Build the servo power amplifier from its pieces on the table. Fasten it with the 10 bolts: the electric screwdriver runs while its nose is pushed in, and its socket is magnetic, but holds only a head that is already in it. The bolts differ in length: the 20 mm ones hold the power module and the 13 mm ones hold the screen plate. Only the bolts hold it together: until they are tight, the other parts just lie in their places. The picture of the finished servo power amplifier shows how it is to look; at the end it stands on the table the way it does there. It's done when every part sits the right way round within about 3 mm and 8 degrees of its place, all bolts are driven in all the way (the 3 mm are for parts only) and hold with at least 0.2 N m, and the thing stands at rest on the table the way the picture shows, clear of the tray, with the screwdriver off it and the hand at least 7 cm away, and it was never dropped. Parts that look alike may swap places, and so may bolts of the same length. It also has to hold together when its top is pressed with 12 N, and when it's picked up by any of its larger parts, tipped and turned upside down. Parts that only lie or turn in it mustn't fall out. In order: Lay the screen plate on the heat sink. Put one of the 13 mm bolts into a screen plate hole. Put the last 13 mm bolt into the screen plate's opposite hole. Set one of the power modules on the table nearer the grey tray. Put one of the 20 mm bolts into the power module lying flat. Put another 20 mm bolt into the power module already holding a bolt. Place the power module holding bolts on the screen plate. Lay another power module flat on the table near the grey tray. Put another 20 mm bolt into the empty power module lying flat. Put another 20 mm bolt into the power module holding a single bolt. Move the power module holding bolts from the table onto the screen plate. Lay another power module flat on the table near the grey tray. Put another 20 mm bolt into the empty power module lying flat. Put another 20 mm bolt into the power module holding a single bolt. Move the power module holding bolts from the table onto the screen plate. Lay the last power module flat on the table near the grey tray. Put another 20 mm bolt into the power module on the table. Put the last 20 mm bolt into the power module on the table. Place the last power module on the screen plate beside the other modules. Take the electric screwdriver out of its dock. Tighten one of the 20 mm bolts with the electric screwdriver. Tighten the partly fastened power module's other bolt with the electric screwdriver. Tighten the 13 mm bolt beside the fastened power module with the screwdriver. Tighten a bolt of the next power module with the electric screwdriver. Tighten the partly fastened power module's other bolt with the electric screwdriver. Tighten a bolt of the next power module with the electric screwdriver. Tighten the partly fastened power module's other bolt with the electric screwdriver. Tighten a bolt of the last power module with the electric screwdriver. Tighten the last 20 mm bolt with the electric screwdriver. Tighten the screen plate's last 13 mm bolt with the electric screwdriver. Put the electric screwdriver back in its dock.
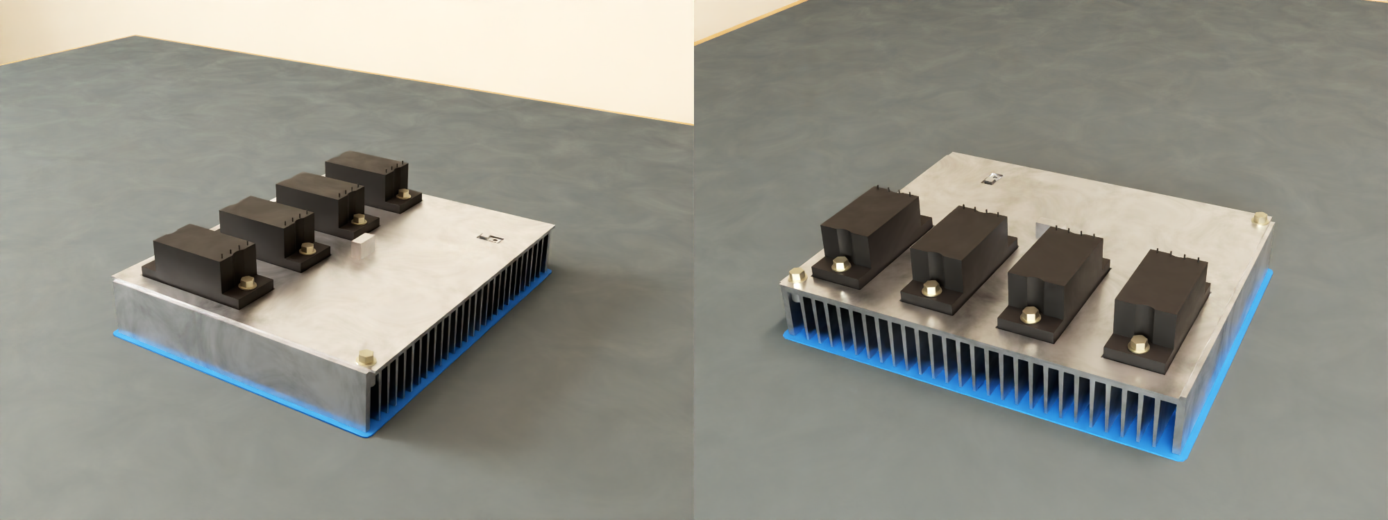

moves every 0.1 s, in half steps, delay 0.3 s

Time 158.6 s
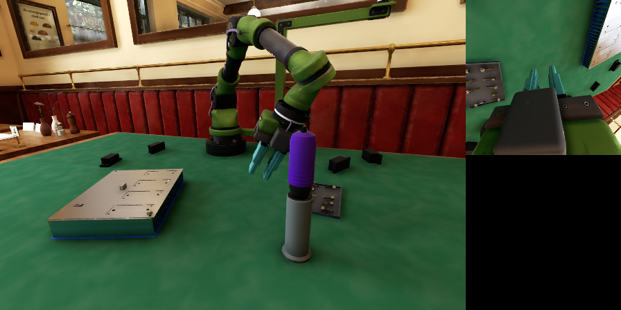C519 R513553370460589523408460496024e506473424

R566518531537448495500
R566520529537450495500
R562522529536452497500
R556524527532456497500
R546524524528464496500
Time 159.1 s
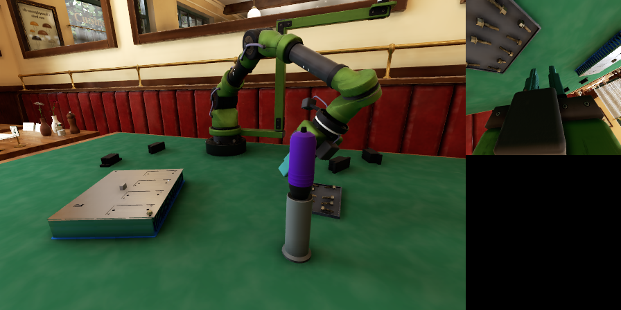C519 R531557379451582530423475442024e518482422

R531518517520476498500
R517512509512486499500e510522497
R508506505
R502502500
R500500500500500500500
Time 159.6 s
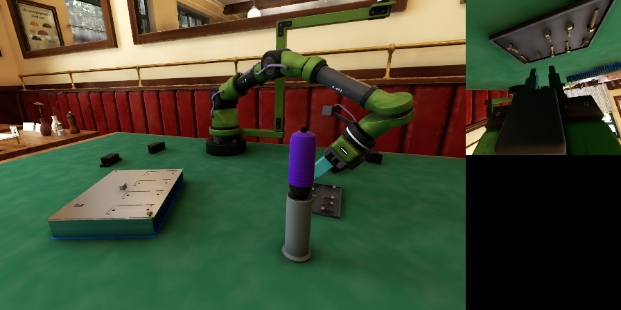C519 R544563386442575532449497414024e530494423

hold
R500500500
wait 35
R500504500500500500495
R500508500
R498516500
R496522500500498498505
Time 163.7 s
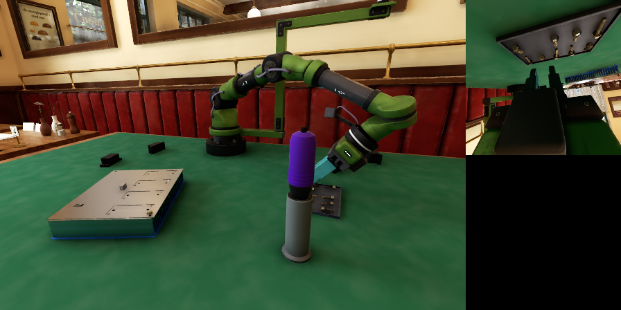C519 R545563386441574533451499413024e530495422

R498522502
R500518500
R500512500
R498506500
R498504500
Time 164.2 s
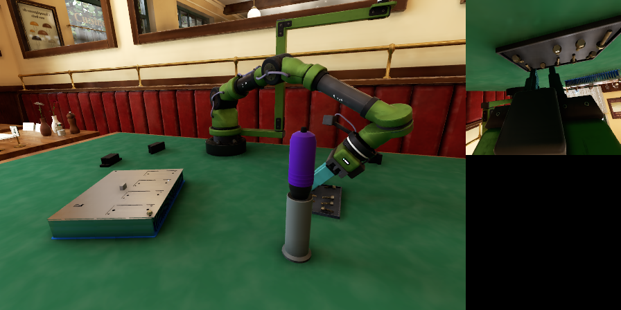C519 R545568386441574532452500412020e529497422

hold
hold
R500500500500500500481
hold
hold
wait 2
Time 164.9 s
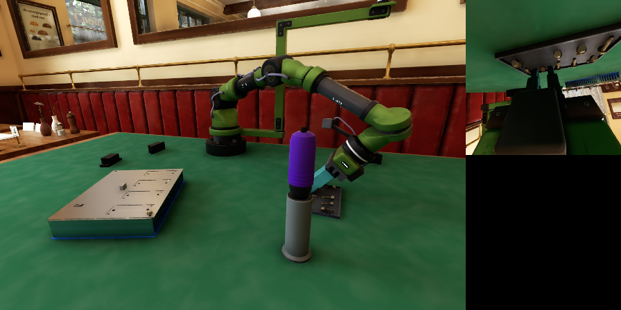C519 R545570386441574532452500412019e529498421

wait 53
R500498500
R500496500
R500490500
R498480500
R488472501498502498500
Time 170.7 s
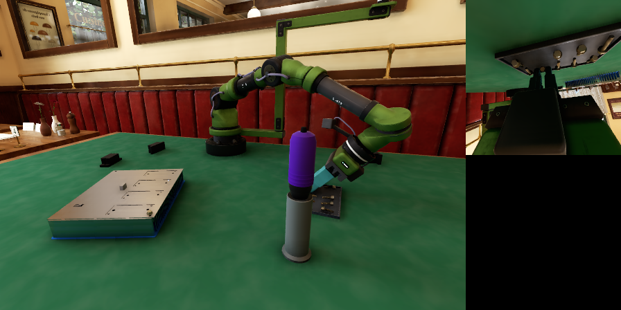C519 R545570386441574532452500412011e529498421

R472466504498506494500
R449466508497510490500
R429472512495514488500
R416476517493518483500
R412480521493520481500
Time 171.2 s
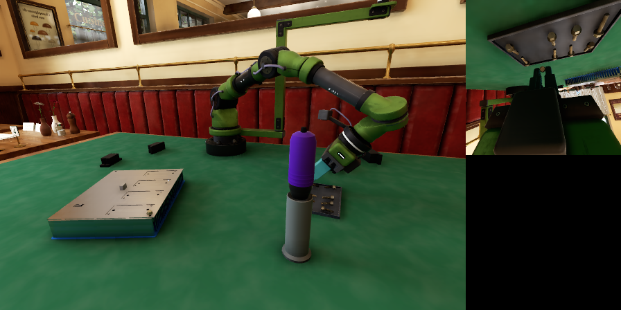C519 R541564387444576532450500413011e526491422

R410482523492522479500
R410484523490522479500e405432538
R408484525486522479500
R408486525484524481500
R408488527484526481500
